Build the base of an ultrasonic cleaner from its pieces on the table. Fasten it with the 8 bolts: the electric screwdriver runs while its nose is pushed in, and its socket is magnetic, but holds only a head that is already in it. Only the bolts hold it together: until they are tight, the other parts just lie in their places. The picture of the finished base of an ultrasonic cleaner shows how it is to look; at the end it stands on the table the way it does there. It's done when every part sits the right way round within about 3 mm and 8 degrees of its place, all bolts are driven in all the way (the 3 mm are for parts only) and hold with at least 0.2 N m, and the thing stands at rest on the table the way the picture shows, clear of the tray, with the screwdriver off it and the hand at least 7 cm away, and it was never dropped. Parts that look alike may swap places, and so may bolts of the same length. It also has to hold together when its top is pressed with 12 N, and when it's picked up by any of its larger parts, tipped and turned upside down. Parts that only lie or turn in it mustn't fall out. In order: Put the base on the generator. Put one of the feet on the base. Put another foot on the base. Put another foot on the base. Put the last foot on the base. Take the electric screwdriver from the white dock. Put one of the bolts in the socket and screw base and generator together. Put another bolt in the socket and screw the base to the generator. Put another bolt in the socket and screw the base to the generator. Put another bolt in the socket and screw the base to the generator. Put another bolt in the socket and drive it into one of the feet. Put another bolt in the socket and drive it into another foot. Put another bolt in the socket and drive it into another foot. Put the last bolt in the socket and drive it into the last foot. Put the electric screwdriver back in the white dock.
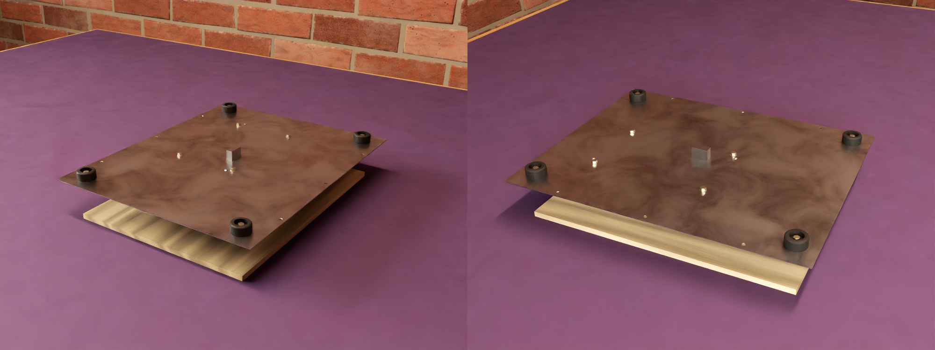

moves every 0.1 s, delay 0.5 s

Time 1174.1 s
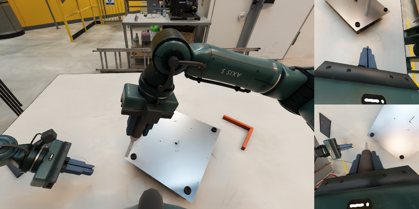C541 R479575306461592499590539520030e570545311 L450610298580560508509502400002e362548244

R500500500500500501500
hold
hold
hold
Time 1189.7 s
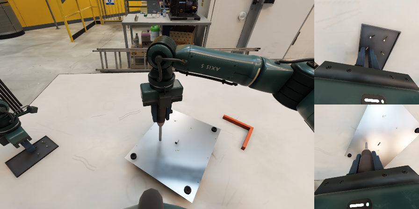C541 R500587333497600501598502521030e570542311 L374629329497600502581503442012e366550259

hold
hold
R500504500
hold
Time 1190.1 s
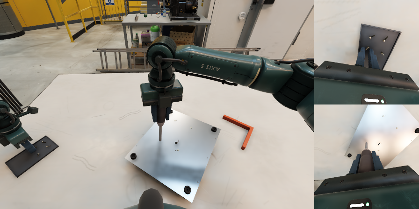C541 R499587333497600501598502521030e570542311 L374629329498600501581503442008e366550259

hold
R500504500
hold
R500505500 L499501501
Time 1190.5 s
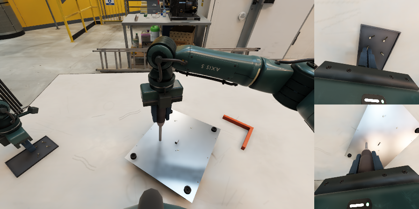C541 R499587333497600501598502521030e570542311 L374629329498600502581503442002e366550259

L499498501
L499494501
L500487500
R500504500 L501482500
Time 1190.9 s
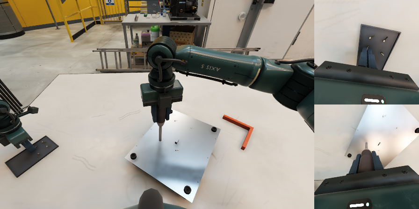C541 R500587333497600501598503521030e570542311 L374629329498600502581503442002e366550259

L500483500
L500487500
hold
L500498501
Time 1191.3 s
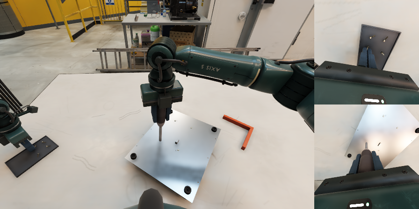C541 R500587333497600501598502521030e570542311 L374627329497600502581503442002e366549258

R500505500
hold
hold
hold
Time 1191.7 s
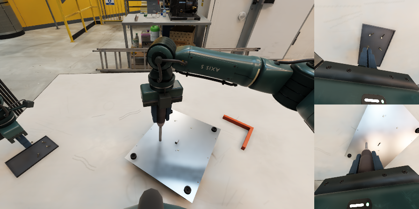C541 R500587333497600500598502521030e570542311 L374620329497600502581503442002e365548257

hold
hold
hold
hold
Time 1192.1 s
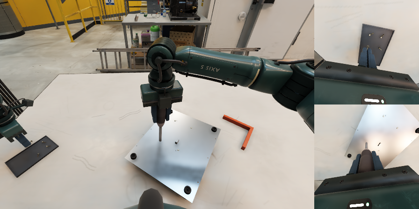C541 R500588333498600501598502521030e570542311 L374620329497600502581503442002e365548257

hold
R500504500
hold
R500505500
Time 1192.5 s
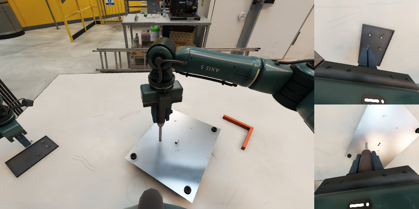C541 R500588333497600500598502521030e570542311 L374620329497600502581503442002e365548257

hold
hold
hold
hold
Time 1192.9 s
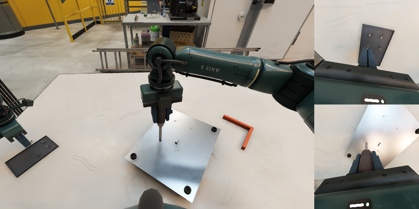C541 R500588333497600500598502521030e570542311 L374620329497600502581503442002e365548257

hold
hold
hold
hold
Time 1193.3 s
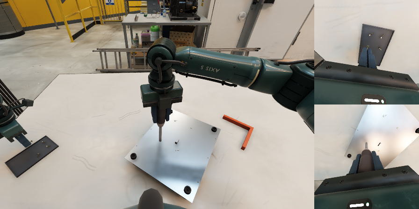C541 R500588333497600501598502521030e570543311 L374620329497600502581503442002e365548257

hold
hold
hold
hold
hold
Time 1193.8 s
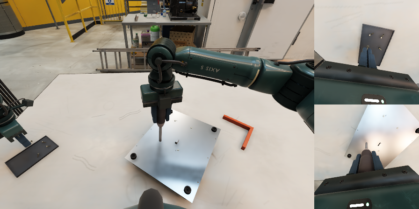C541 R500588333497600501598502521030e570543311 L374620329497600502581503442002e365548257

hold
hold
hold
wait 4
R500504500 L503500499501501499500
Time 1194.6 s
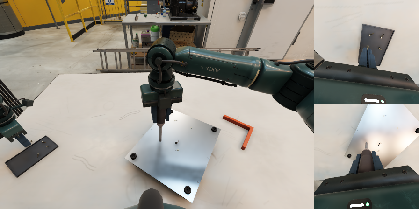C541 R500588333497600501598502521030e570543311 L374620329497600502581503442002e365548257

R500502500 L508498496502503497500
R500499500 L518496491505507495500
R500497500 L530493484508511492500
R500494500 L540491479511514489500
R500489500 L545489476512516487500
R497483497500500501500 L548488475512517485500
R494481493500500502500 L549489473511518484500
R486483484500500506500 L549490473510518484500
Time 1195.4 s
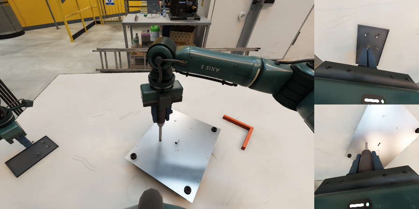C541 R500587333497600500598502521030e570542311 L380619326503600507577502436002e363546250

R476488473499500510500 L550491472509517483500
R470492466499500513500 L550492473508517483500
R467492463499500515500 L548494475507516484500
R467492462499500515500 L545495480505515485500
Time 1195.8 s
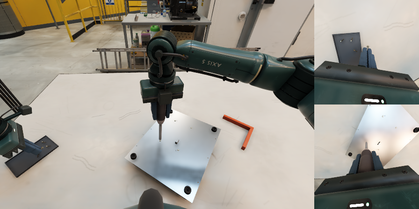C541 R499582332496600500598504521030e570540311 L399614315525594521560502420002e361543235

R467492462499499515500 L542497488504513486500
R469494465499499514500 L540500494503511488500
R472497470499500512500 L538502498502510490500
R479501478500500508500 L537502499502509490500
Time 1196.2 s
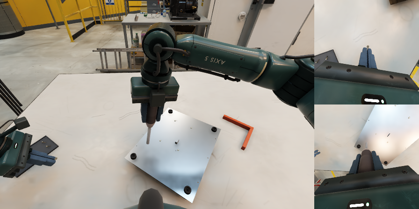C541 R488578320481598500596519521030e569541311 L419610303552582523538502407002e361541228

R488505489500500504500 L537502500501509490500e503509528
R494506497e497507500 L531501500501507492500
L523502500501505494500
L514501500501503496500
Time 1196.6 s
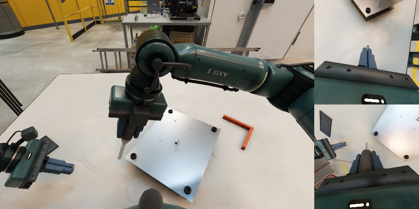C541 R475575304461592498590539521030e565545312 L437609298570569516520502402002e361545235

hold
L501500500500501500500
hold
hold
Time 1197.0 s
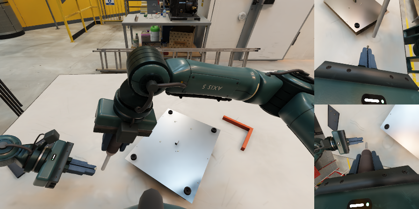C541 R470578300456590498588544521030e563549312 L451611298580559508509501400002e362550245

hold
hold
hold
hold
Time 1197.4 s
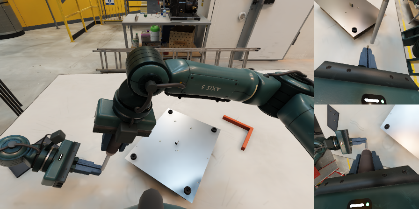C541 R470578300456590498588544521030e563548312 L453611298582557506506502400002e362550246

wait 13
R500501501
R499502502
R498503503
R498503504
R498503503
R498503501
R498503500
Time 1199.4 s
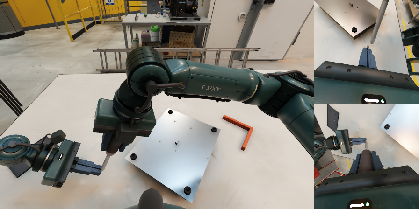C541 R470578300456590498588544521030e563549312 L453611298582557506506502400002e362550246

R498503499
R498505499 L500499500
R498506499
R498506500
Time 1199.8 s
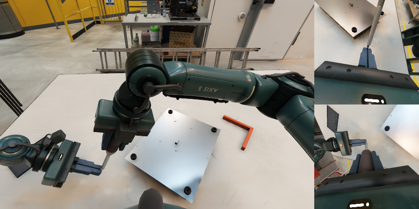C541 R469580301456590498588544521030e562549312 L453611298582557506506502400002e362550246

R497507500
R497507500
R498507499
L502496500
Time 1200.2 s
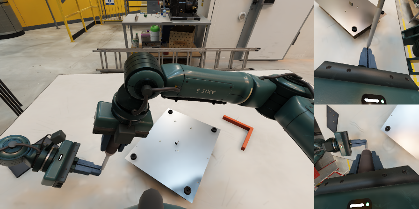C541 R468581301456590498587544521030e562550312 L453611298581558506506502400002e362550246

hold
hold
hold
R500502500
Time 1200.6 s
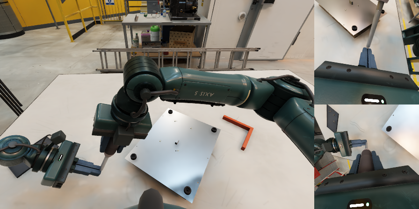C541 R467583301455589498587544521030e562551312 L452611298581558506506502400001e362550246

R501499500
R501498500
R501499500
hold
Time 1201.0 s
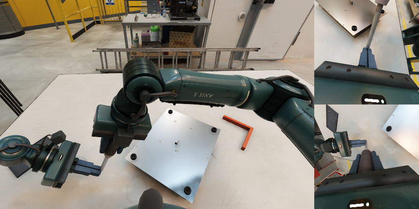C541 R467583301455589498587544521030e561551312 L453611298581558506506502400002e362550246

hold
R500499500500500500500 L500500500500500500500
hold
hold
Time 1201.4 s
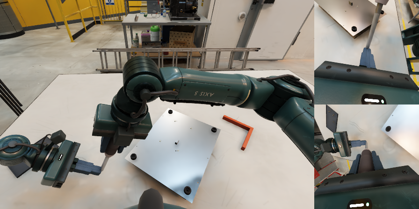C541 R468582301456590499588543521030e562550312 L453611298581558506506502400000e362550246

hold
hold
hold
hold
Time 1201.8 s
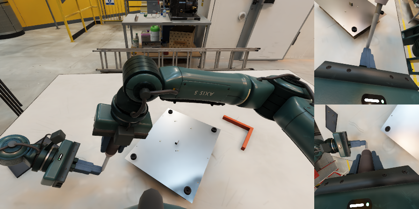C541 R468582301457590499588543521030e561550312 L453611298581558506506502400000e362550246

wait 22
L500500500500500500514
hold
hold
hold
hold
hold
hold
L496499500
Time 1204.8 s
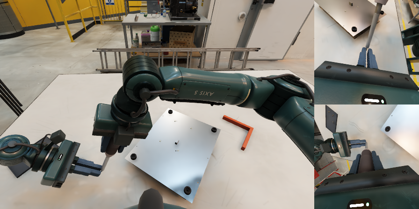C541 R468582301456590499588543521030e562550312 L453611298581558506506502400014e362550246

L490497499500500500503
R502496500 L478496500500496503500
R505492501 L465496500499490506494
R516491506500500498500 L456498501498484510500
R530493514500500496500 L450500502496480513500
R541495520500500495500 L453501505495477514500
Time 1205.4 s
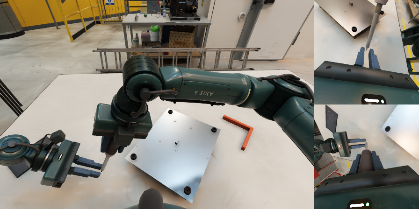C541 R468582301456590498588543521030e562550312 L451610298581558506506502400014e362550245

R546496523501500494500 L458503509494475515500
R547497524501500493500 L465504512492474515500
R547498524500500493500 L470504513490474515500
R547498525500500493500 L472504513489474514500
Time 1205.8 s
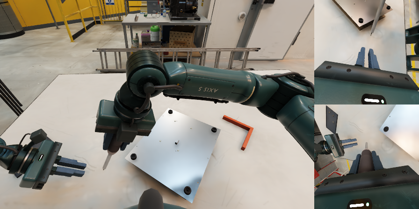C541 R473579303458591498589541521030e567548311 L436609298572567518523501403011e361543230

R548498525500500493500 L472504513488473513500
R548498525500500493500 L472504512487472511500
R547498526500500493500 L474504512486473510500
R547497526501500493500 L475504511485473509500
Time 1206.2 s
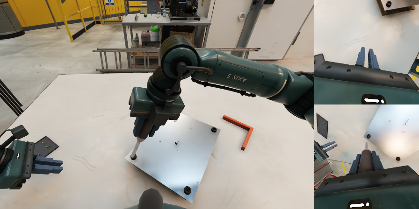C541 R492578313467594499592533521030e582546307 L420610303546583532557500418011e361539225

R547497525501500493500 L475504510484473507500
R547497524501500493500 L475504509484473505500
R547498524500500493500 L476504509486472504500
R547498523500500493500 L476504510489471502500e504504521
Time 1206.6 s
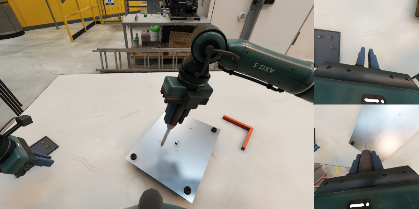C541 R513577324476597499595524521030e593545301 L409612309518594529584500446011e360543233

R546499523501500493500 L475503512493470501500
R539503519501500494500 L476505513497472501500
R529508514500500495500 L480509511499476500500
R517511508 L486512508500484500500
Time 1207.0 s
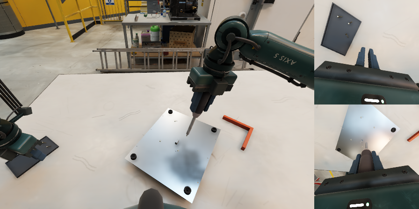C541 R533576335486599500597514521030e601543296 L398614315501600509599501484011e362547244

R507511503 L494513503500493500500
R502507500 L499510500
hold
R499500500 L500501500
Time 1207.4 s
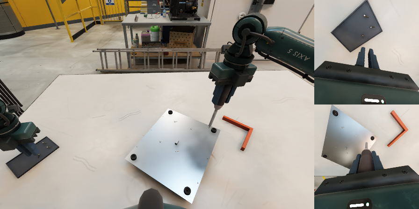C541 R551578344495600500598505521030e604543293 L387617321498600499596502526011e363549249

hold
hold
hold
hold
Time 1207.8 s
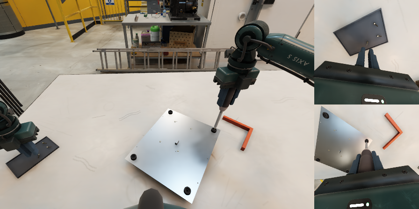C541 R555582345497600500598503522030e605544292 L385622322499600499593502536011e363550250

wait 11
R501501500
R501503501
R501504501
R501504501
R501504500
